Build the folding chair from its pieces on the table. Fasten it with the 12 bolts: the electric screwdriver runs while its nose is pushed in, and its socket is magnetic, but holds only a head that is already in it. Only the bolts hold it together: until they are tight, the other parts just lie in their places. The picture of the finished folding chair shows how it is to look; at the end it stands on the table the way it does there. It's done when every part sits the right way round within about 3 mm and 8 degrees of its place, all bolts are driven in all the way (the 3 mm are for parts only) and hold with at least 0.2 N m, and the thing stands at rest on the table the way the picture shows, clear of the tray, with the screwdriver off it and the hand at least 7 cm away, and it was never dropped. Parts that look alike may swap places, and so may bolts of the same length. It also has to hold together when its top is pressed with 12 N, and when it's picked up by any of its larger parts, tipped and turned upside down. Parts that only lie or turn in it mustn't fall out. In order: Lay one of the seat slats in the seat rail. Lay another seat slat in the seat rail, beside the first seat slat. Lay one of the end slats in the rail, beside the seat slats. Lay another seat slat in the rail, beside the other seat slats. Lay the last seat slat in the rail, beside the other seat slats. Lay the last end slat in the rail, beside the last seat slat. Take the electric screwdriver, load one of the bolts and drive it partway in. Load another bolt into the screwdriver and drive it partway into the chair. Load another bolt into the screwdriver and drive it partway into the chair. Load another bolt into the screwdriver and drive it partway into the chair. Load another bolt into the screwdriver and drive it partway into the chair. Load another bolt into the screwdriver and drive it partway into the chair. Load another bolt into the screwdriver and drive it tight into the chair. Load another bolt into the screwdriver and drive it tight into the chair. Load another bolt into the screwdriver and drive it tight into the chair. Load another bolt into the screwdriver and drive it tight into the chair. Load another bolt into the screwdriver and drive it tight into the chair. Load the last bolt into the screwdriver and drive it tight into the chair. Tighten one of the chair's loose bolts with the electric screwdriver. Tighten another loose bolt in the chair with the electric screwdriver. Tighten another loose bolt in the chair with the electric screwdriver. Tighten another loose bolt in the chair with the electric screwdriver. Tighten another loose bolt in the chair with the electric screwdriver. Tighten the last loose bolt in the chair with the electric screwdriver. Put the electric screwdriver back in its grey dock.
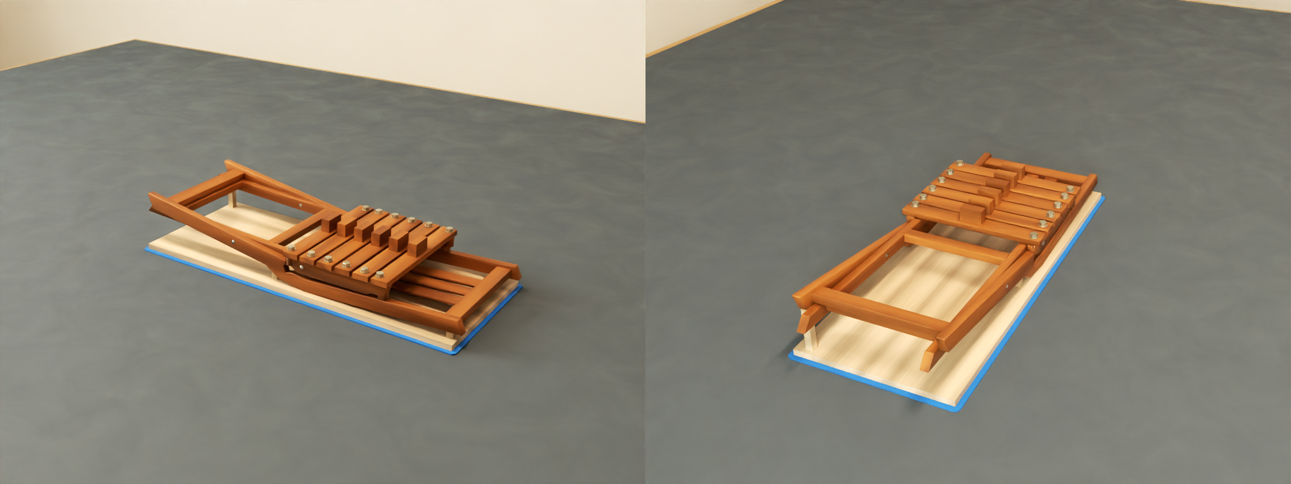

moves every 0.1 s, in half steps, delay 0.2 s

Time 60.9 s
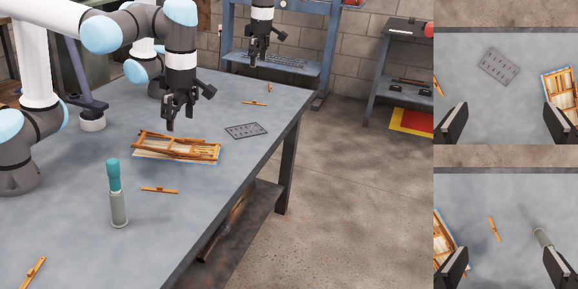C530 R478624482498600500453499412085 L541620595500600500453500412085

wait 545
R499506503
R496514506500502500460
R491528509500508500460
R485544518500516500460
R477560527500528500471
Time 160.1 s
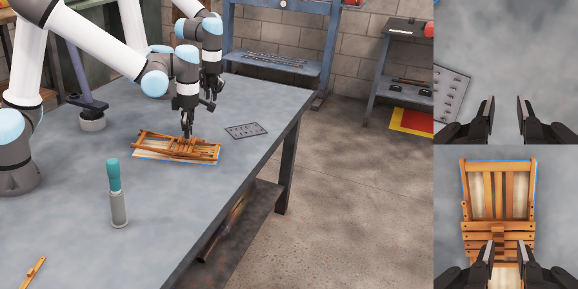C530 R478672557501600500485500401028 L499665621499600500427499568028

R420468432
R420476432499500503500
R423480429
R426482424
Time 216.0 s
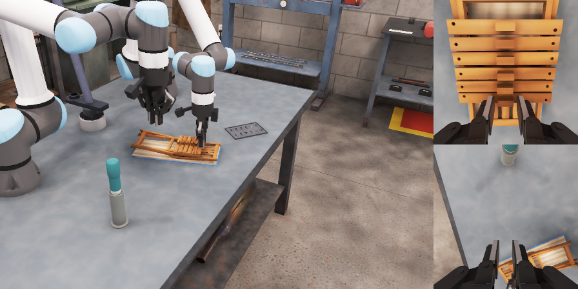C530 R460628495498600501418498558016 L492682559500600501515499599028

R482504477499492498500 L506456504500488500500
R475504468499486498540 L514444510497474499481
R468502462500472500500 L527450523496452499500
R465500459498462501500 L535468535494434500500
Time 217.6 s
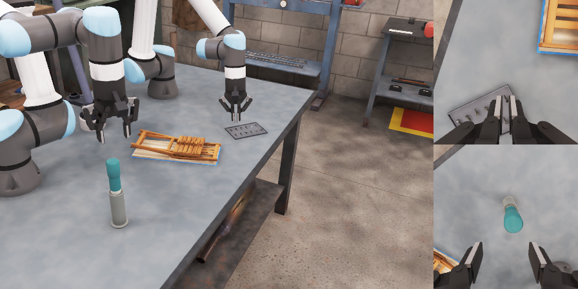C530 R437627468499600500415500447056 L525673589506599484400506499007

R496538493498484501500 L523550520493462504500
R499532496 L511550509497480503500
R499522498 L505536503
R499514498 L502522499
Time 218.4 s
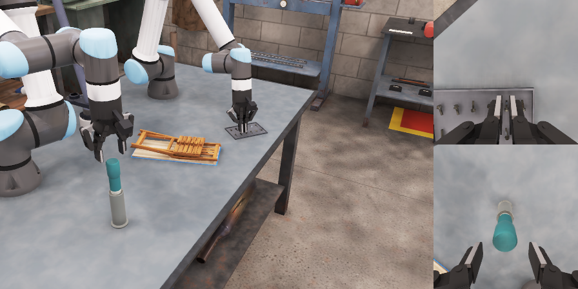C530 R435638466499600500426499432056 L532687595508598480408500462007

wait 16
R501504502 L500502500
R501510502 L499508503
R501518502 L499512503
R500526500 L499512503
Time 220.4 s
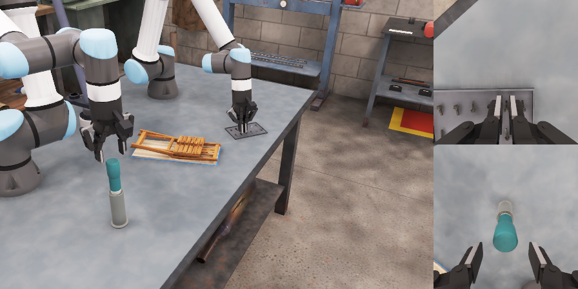C530 R435638466499600500426499432056 L532688595508598480408500462007

R500532500 L498512501
R500534500 L500512500
R500530500 L500510500
R500524500
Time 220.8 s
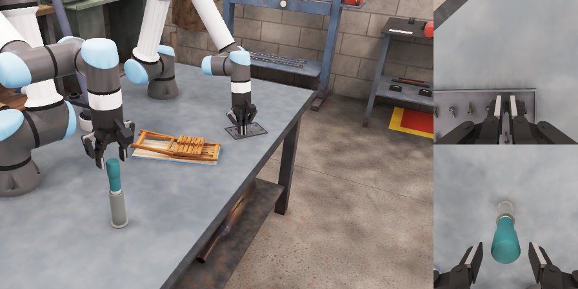C530 R435644466499600500426499432056 L532690595508598480408500462007

R500518500
R500512500
hold
hold
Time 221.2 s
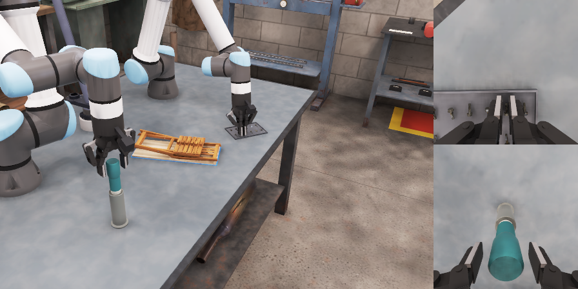C530 R435649466499600500426499432056 L532691595508598480408500462008

R500500500500500500460 L500502500500500500495
R500500500500500500460
R500500500500500500460
R500502500500500500466
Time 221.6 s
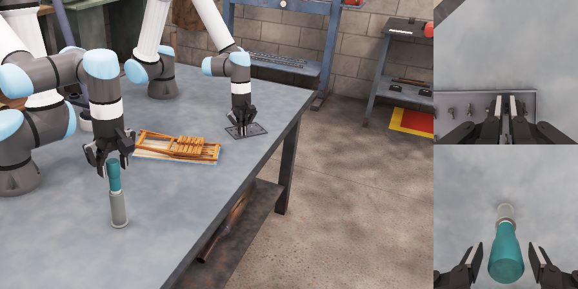C530 R435650466499600500426499432045 L532691595508598480408500462002

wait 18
R500498500
R500490500 L500496500
R500474500 L499486498
R500454500 L499470498501498502500
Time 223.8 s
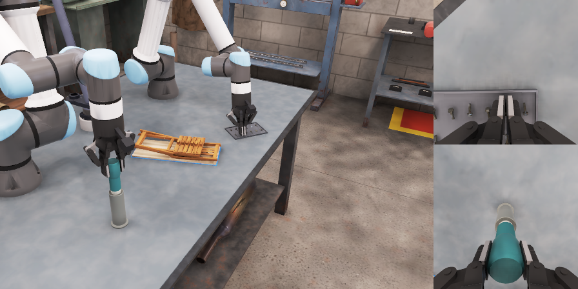C530 R435649466499600500426499432034 L532691595508598480408500462002

R502436499 L499458496500494506500
R503418497 L499448492501484515500
R501406497 L501442483502474525500
R501408502 L500442475505464534500
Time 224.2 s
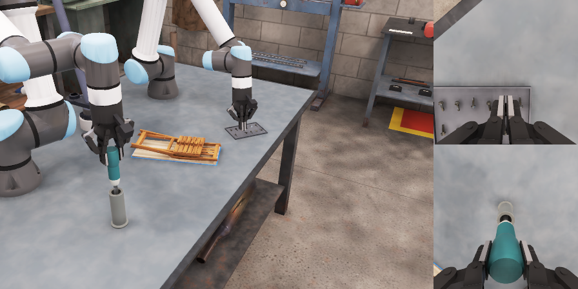C530 R435638466500600500426499432034 L531684595506598481409497458002

R503414509501496497500 L500448468509458539500
R513432527501486496500 L498456463511458540500
R524446547500478494500 L497462461514456542500
R534460564501472489500 L496468461516456543500
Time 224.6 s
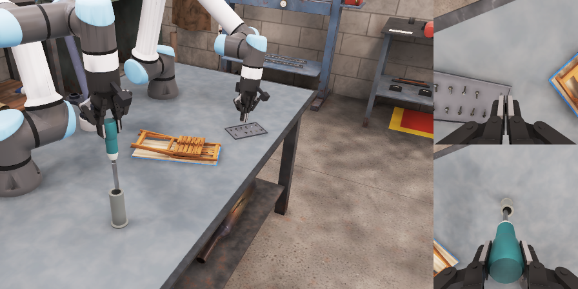C530 R436619467501600500428500430034 L531672589487598484427480434002

R540472575500468487500 L496474461518458540500
R544478582498468488500 L497478459524456540500
R547482583498468488500 L497482459528458541500
R547488583499470490500 L494490464528460539500
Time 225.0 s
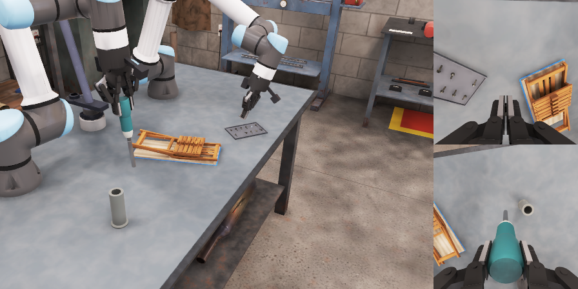C530 R444611482508600500445504416034 L530665580463592489461473412002

R549492583499472490500 L494500468529462537500
R553494582498472488500 L496510474528468533500
R552494580498472488500 L496518480526476527500
R553496582496474489500 L498528488519482519500
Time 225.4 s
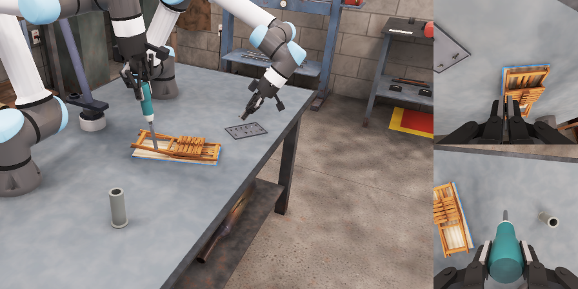C530 R454609500515599500465505406034 L529663573442581494494488401002

R551502584496474489500 L498532494510490511500
R551502582496474489500 L499524498504496507500
R549500578496474489500 L499514498
R550500580494474487500
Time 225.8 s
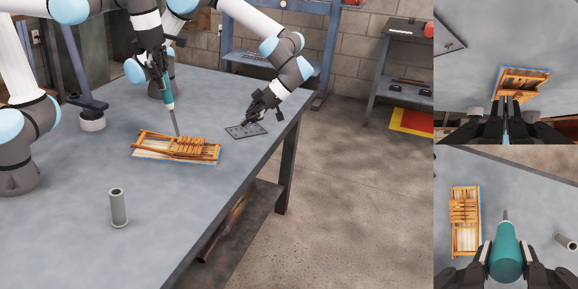C530 R465609518523597501486504401034 L529669571432574496506500400002

R550502580494474487500 L500502500
R553504582494474489500
R557506582494474487500
R554510581492474488500
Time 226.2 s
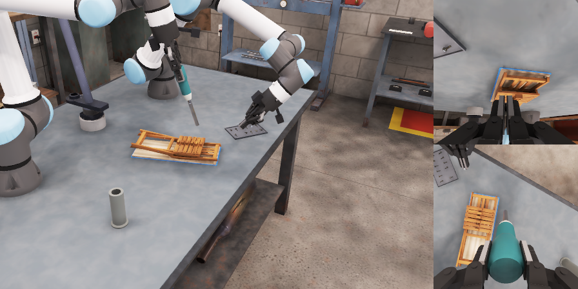C530 R477610536530595501506499400034 L529670570432573496506500400002

R553514582492472488500
R552518580491472486500
R553524575489472487500
R553528569489474487500
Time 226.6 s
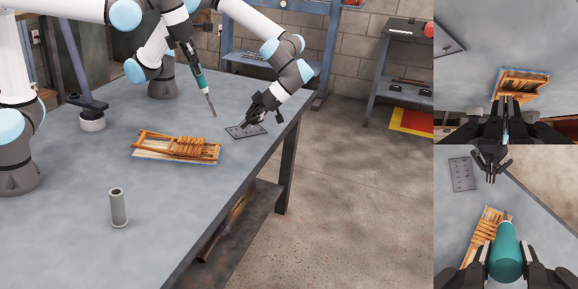C530 R488612554537593502526492404034 L529670570432573496506500400002

R546532556492478488500
R540534537495484491500
R532534521496490493500
R522528508
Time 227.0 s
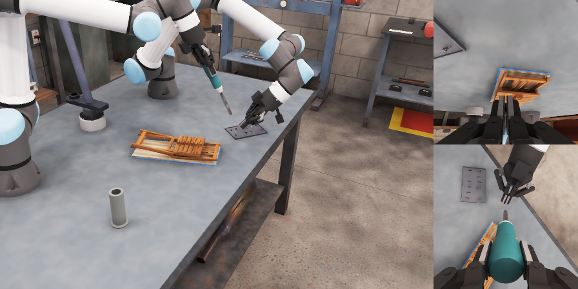C530 R499619568544590502542482411034 L529670570432573496506500400002

R511518501
hold
hold
hold
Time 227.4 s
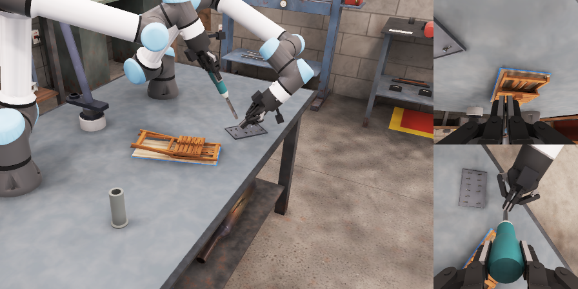C530 R503624570546589502544480412034 L529670571432573496506500400002

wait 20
L500498500
L496484501
L494468502
L494466502
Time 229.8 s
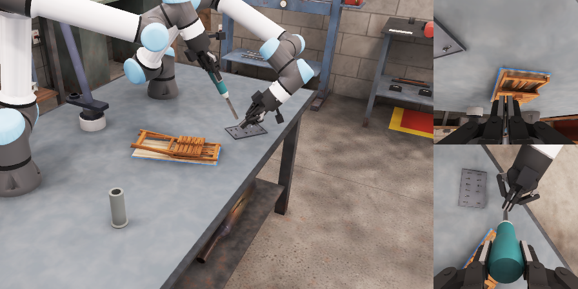C530 R503624569546589502544480412034 L529670571432573496506500400002

L496482501
hold
hold
L500498500
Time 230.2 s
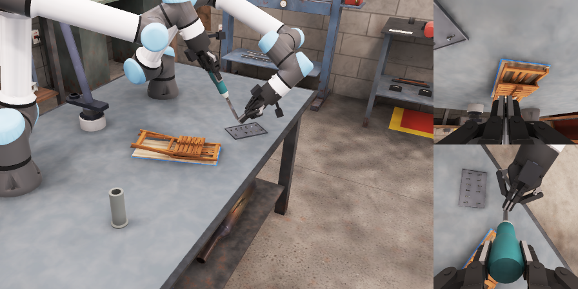C530 R503624569546589502544480412034 L527664571432574496506500400002

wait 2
R502502499504510501500
R502500499513522500500
R500500500515530501500
R501500502517532501500 L500498500
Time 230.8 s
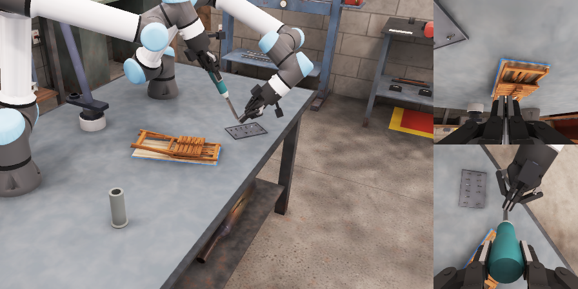C530 R503624569546589502541481411034 L528665571432573496506500400002

R501502502517532501500
R500500500517532501500
R500500500517530501500
R500500500517530501500
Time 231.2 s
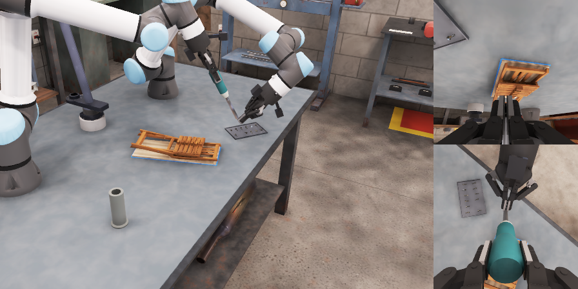C530 R503624570546589502519493402034 L528665571432573496506500400002

R500500500517532501500
R500498500518532503500
R500498500518532503500
R501498502515530501500
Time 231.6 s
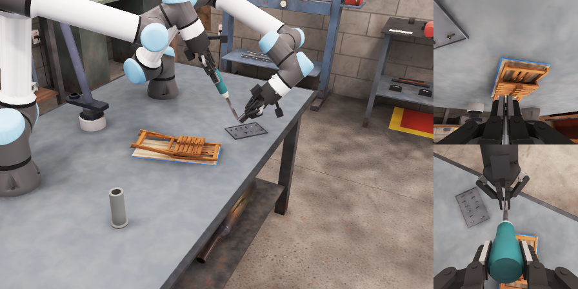C530 R503624570546589502494505400034 L528664571432573496506500400002

R499498503515530501500
R500498500517530501500
R500498500518532503500
R500498500518532503500
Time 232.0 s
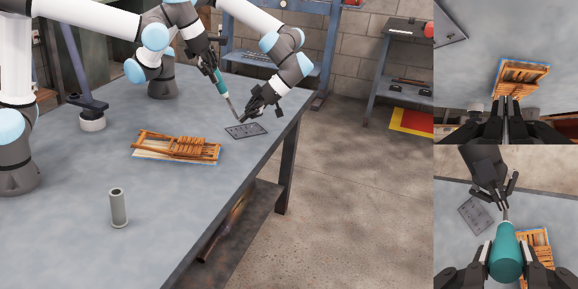C530 R503624570546589502471517406034 L527664571432573496506500400002

R498500501511520501500
R500500500502504499500
R500500500498494501500
R500500500498494501500
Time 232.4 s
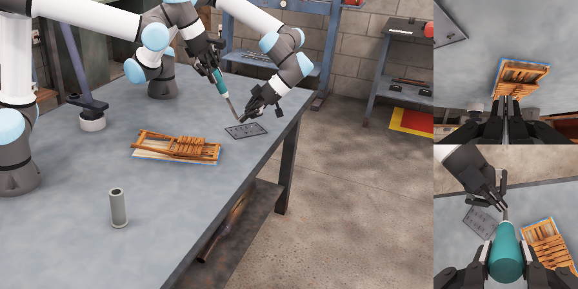C530 R503624570546589502452527417034 L527664571432573496506500400002

R500500500498496501500
hold
hold
hold
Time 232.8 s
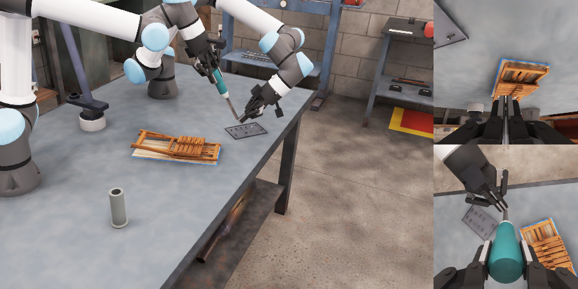C530 R503624570545589502454525415034 L528664571432573496506500400001

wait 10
L500500500500500500514
L500500500500500500503
R498496501 L502498499
R496488499 L506492500
